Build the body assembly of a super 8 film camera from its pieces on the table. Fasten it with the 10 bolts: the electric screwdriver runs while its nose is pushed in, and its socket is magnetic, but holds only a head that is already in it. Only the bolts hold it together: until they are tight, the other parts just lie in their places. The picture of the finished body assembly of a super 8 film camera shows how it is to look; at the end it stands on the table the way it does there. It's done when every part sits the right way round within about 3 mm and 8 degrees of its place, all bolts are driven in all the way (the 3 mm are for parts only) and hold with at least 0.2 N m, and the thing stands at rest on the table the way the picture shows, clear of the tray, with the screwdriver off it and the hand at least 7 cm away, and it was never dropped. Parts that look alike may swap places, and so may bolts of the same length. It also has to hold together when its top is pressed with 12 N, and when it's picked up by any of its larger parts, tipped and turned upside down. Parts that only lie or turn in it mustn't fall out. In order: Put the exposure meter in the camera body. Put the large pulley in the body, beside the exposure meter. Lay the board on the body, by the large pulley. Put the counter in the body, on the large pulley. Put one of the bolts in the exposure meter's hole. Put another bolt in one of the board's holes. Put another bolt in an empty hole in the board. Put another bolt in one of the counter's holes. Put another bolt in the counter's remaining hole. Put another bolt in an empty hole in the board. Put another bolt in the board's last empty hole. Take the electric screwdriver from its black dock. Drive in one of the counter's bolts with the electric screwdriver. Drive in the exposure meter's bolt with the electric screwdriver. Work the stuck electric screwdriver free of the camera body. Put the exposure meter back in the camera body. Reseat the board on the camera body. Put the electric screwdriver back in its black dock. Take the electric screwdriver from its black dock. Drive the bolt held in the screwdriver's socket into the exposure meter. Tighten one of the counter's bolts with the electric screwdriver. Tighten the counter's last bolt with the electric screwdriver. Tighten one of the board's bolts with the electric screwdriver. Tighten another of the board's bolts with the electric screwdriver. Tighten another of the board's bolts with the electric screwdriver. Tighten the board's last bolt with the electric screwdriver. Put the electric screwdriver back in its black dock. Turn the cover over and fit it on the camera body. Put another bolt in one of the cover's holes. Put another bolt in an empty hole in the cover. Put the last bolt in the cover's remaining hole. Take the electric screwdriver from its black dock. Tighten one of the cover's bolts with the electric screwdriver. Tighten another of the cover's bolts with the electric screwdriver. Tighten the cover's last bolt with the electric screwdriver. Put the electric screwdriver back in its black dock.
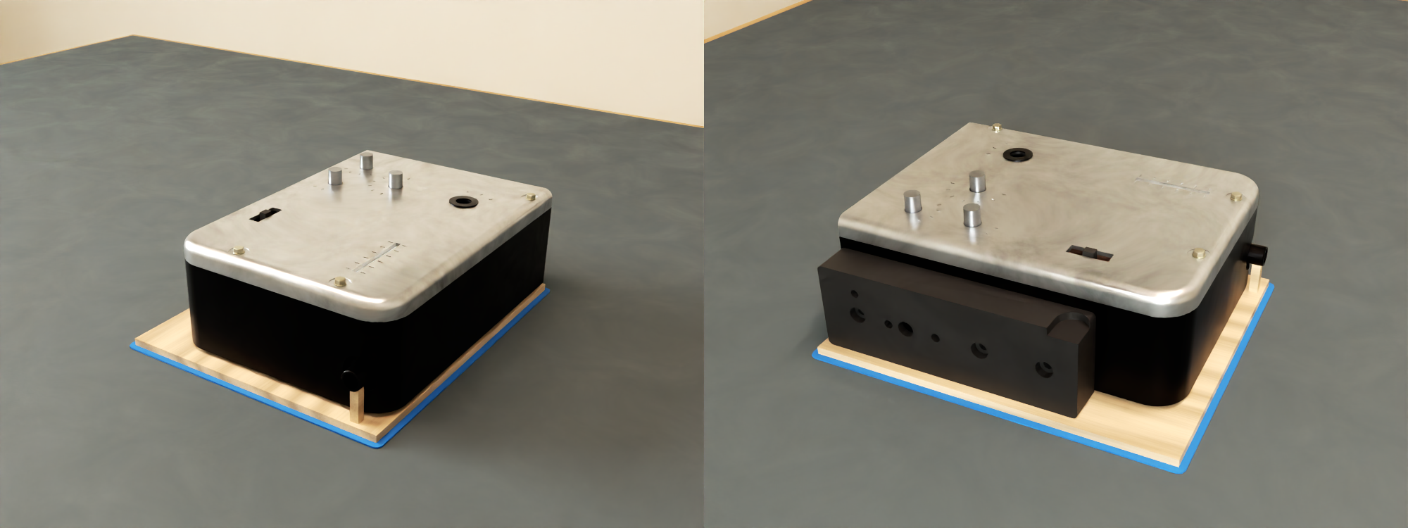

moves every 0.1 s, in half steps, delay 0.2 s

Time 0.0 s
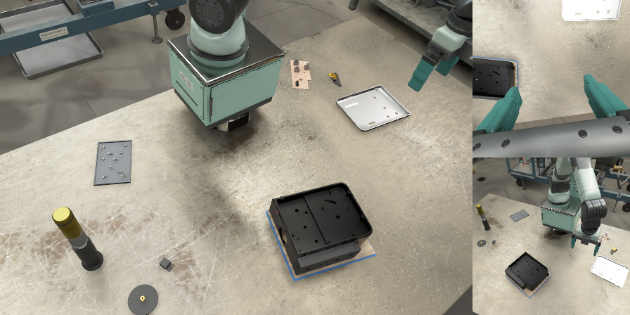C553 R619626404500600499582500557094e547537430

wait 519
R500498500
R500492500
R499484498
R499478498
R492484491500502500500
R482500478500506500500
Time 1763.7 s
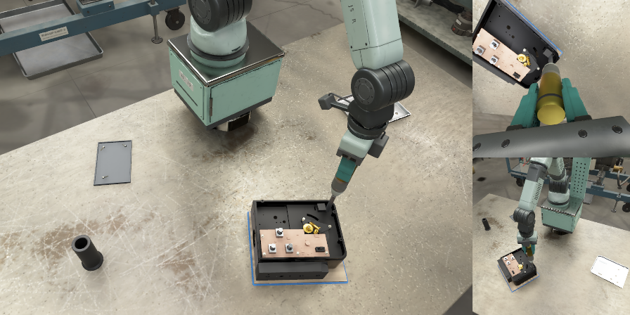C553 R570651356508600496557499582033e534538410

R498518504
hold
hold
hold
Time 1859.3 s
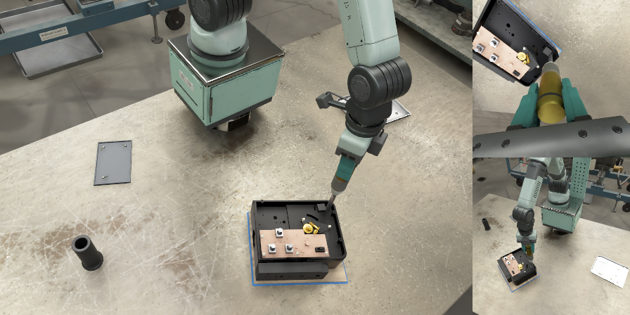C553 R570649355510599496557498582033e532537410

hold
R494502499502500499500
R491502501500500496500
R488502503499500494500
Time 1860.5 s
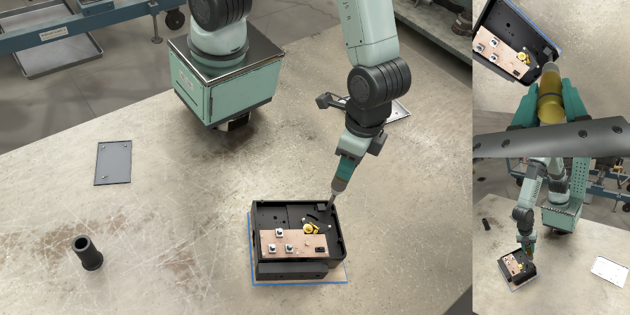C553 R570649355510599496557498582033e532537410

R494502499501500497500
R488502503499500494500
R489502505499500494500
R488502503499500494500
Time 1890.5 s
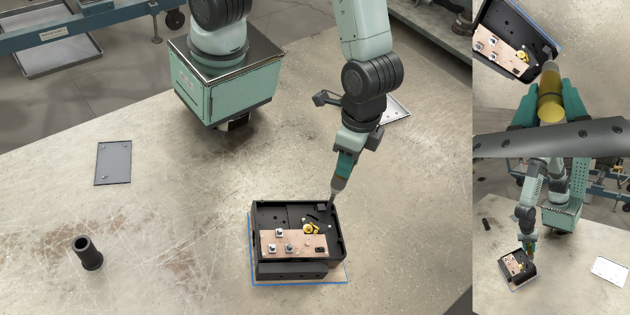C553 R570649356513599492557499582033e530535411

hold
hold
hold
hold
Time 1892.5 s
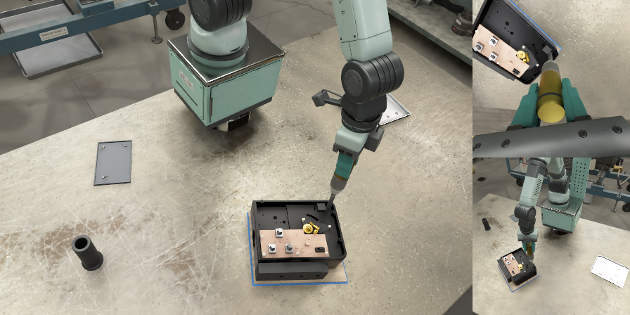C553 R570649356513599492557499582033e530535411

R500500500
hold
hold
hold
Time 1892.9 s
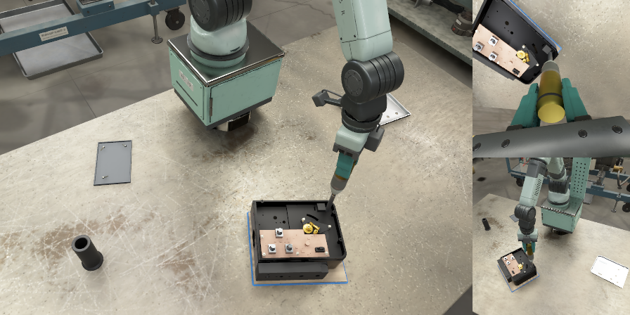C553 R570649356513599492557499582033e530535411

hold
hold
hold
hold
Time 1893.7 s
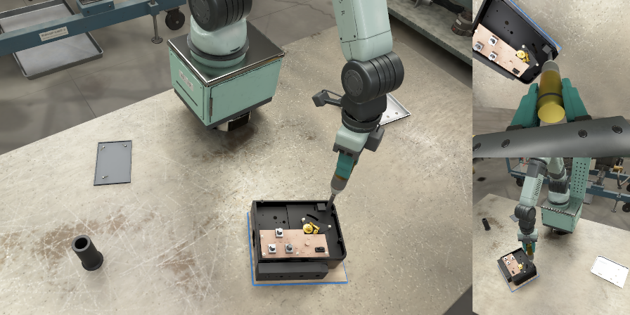C553 R570649356513599492557499582033e530535411

hold
hold
hold
hold
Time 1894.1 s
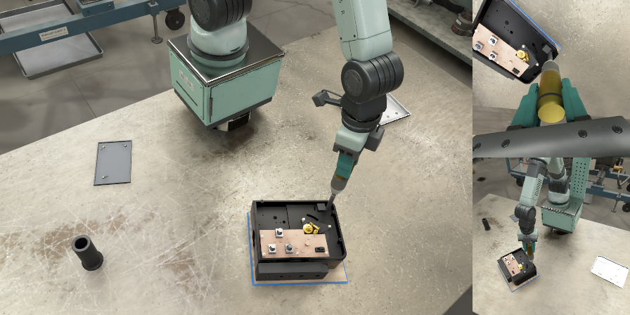C553 R570649357513599491557499582033e530535411

hold
hold
hold
hold
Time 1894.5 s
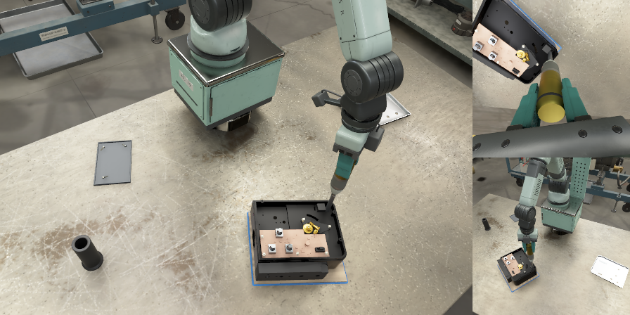C553 R570649356514599492557499582033e530535411

hold
hold
hold
hold
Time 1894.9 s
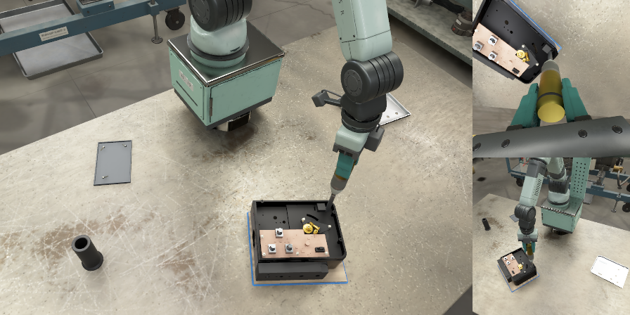C553 R570649356514599491557499582033e530535411

R498502501
R497500499
hold
hold
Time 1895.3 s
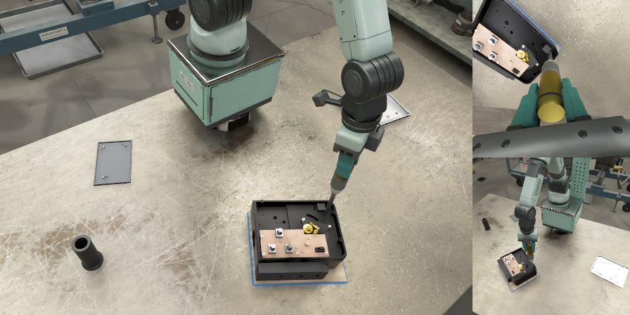C553 R570649356514599492557499582033e530535411

R498500501
R498502501499500503514
R498502501499500503508
hold
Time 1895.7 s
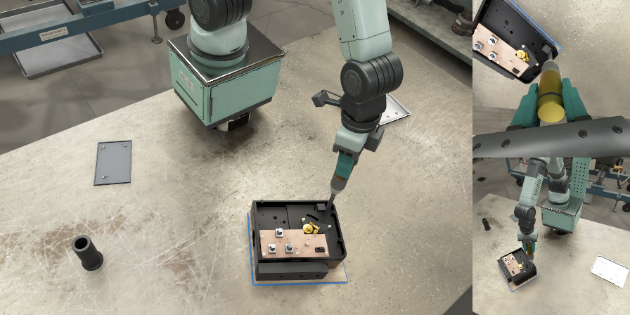C553 R570649356514599492557499582033e530535411

hold
R500500500501500502500
hold
hold
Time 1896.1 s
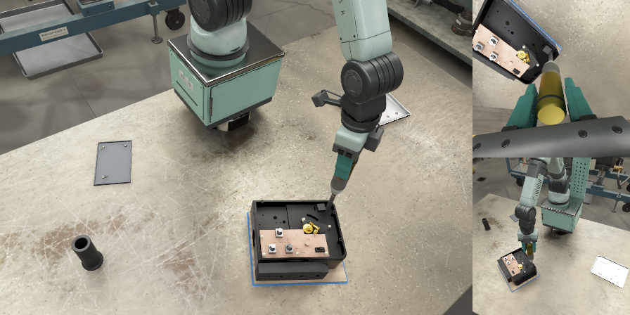C553 R570649356513599491557500582041e530535411

hold
hold
hold
hold
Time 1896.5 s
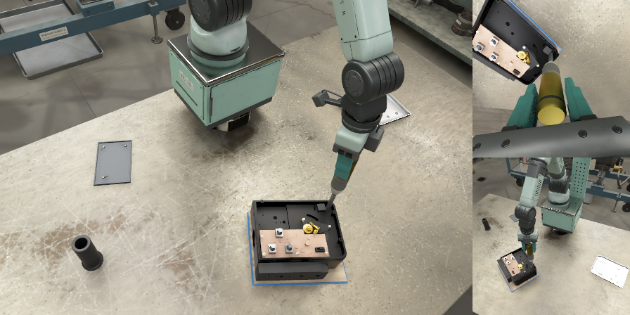C553 R570649356512599492557500582041e530535411

hold
hold
hold
hold
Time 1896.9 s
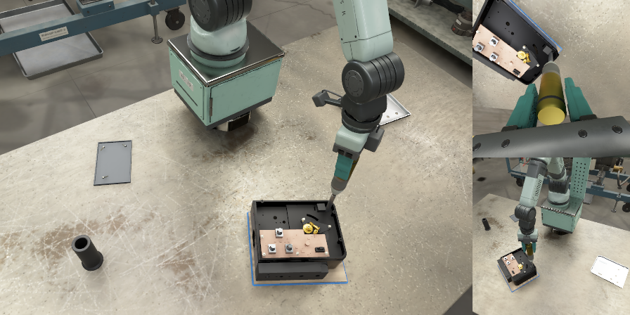C553 R570649356513599492557500582041e530535411

hold
hold
hold
hold
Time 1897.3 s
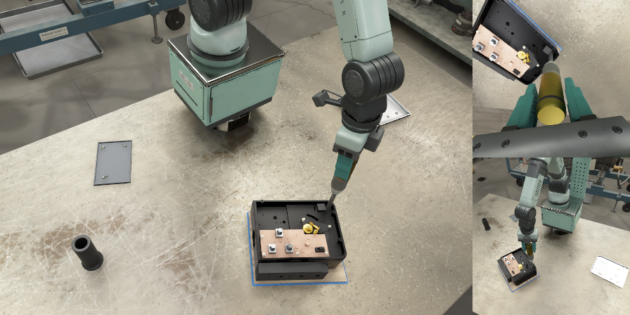C553 R570649356513599492557500582041e530535411

hold
hold
hold
hold
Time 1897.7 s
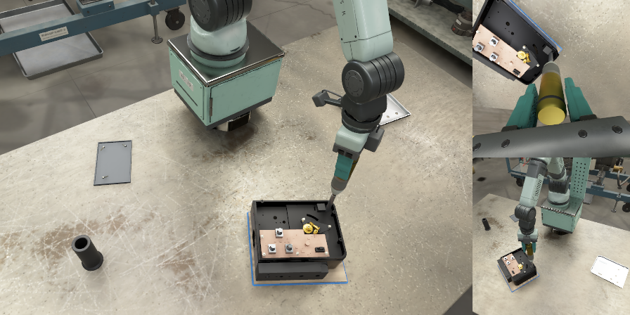C553 R570649356513599492557500582041e530535411

hold
hold
hold
hold
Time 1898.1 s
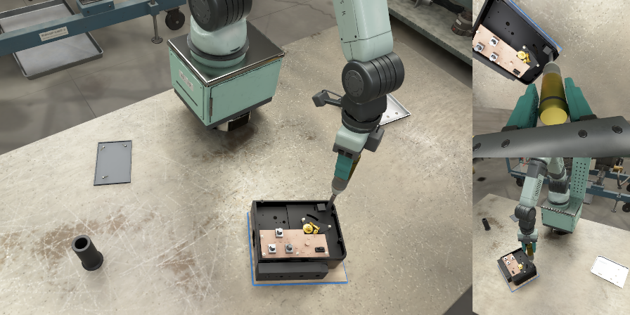C553 R570649356513599492557500582041e530535411

hold
hold
hold
hold
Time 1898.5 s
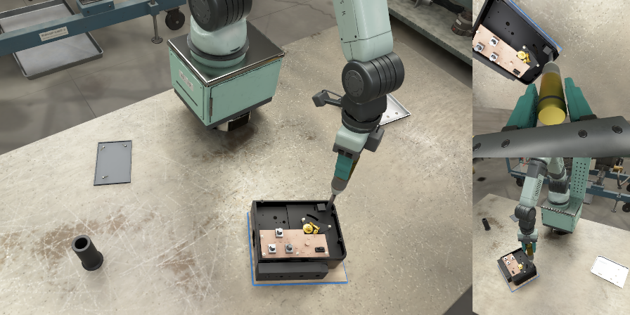C553 R570649356513599492557500582041e530535411

hold
hold
hold
hold
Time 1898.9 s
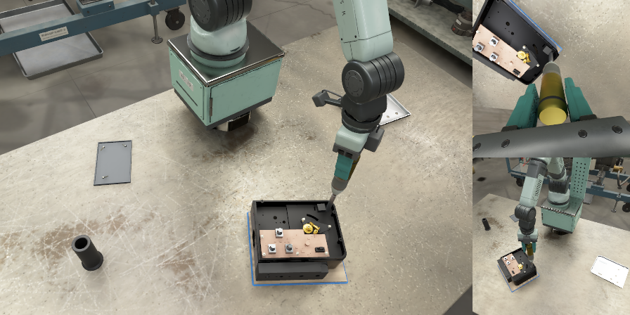C553 R570649356513599492557500582041e530535411

hold
hold
hold
hold
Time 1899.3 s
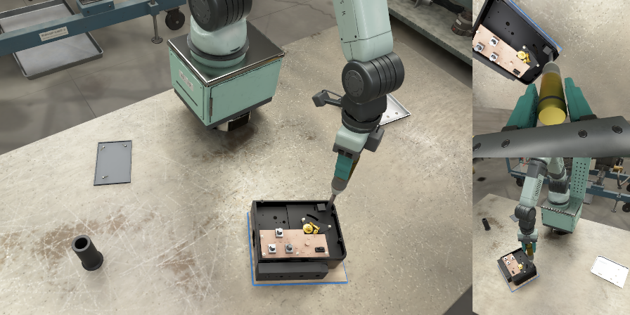C553 R570649356513599492557500582041e530535411

hold
hold
hold
hold
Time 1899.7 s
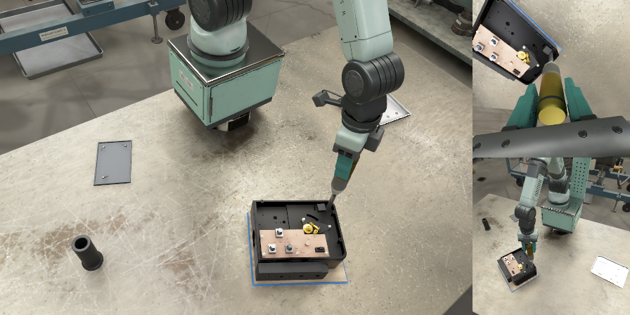C553 R570649356513599492557500582041e530535411

hold
hold
hold
hold
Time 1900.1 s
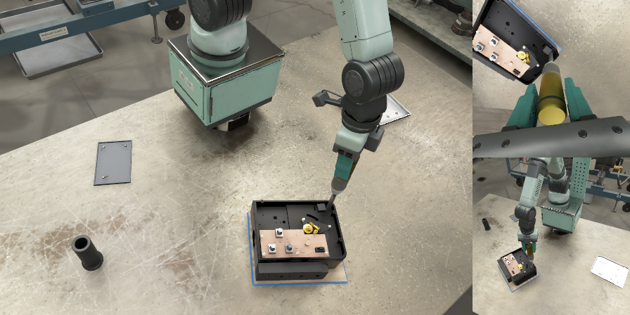C553 R570649356513599492557500582041e530535411

hold
hold
hold
hold
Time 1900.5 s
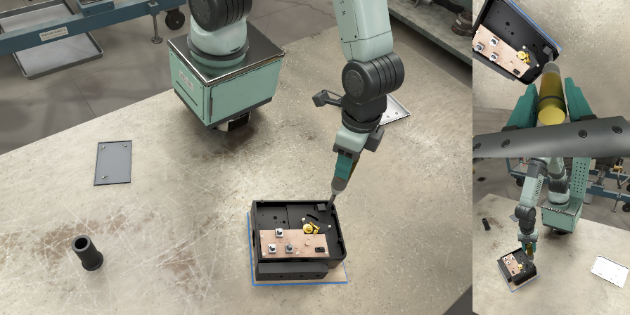C553 R570649356513599492557500582041e530535411

hold
hold
hold
hold
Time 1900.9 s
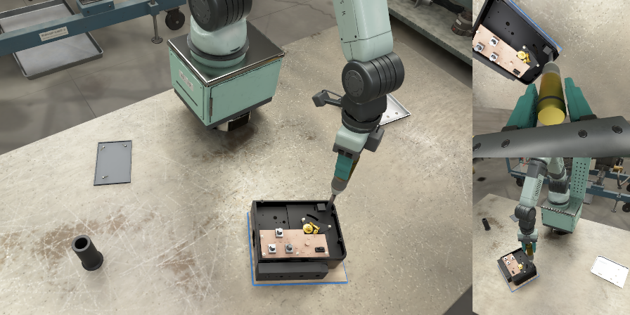C553 R570649356513599492557500582041e530535411

hold
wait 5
R500504500501500502500
R501506502502500503500
R501508502503500505500e516508499
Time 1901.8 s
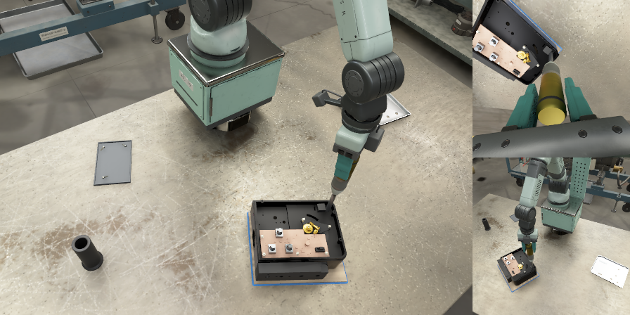C553 R570650356512599492557500582041e531536411

R500508500505500504500
R501508502505500504500
R500508500503502505500
R502508499503502505500
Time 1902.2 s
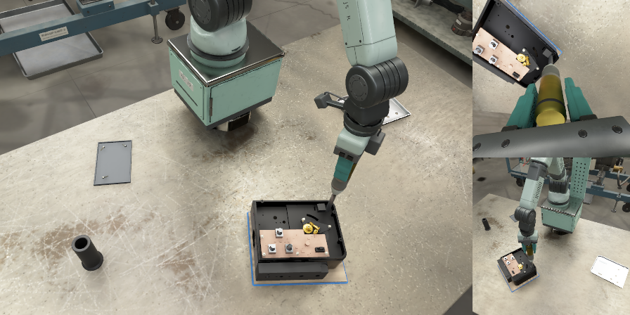C553 R570651357509599495557499582041e533537410

R502508499503500505500
R501506502
hold
hold
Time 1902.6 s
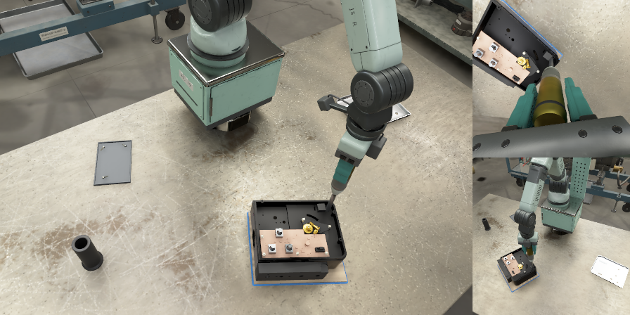C553 R570653357506600497557499582041e535539409

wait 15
R500500500500500500460
hold
hold
hold
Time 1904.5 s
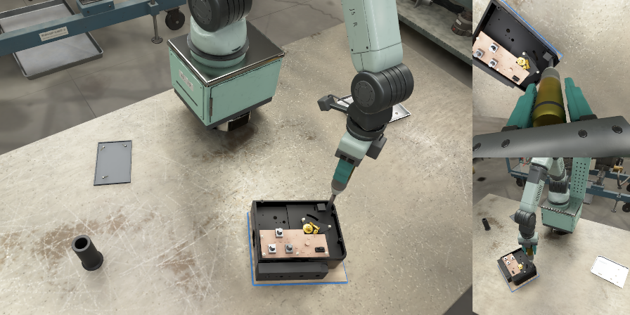C553 R570653357506600497557500582037e535539409

hold
hold
hold
hold
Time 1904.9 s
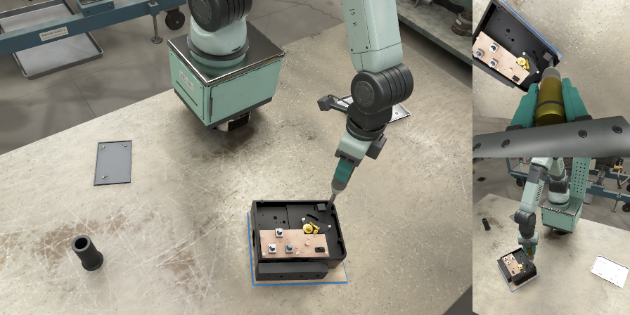C553 R570653357506600497557499582033e535539409

hold
R500500500
hold
hold
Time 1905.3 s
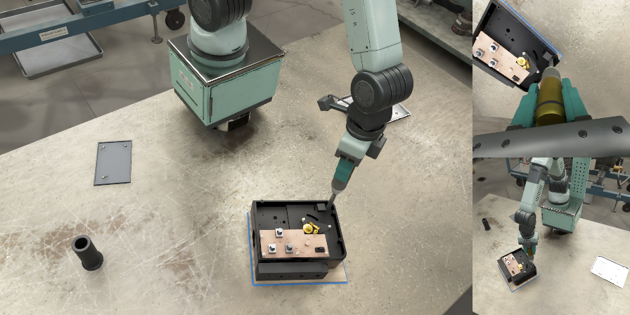C553 R570653357506600497557500582034e535539409

hold
hold
hold
hold
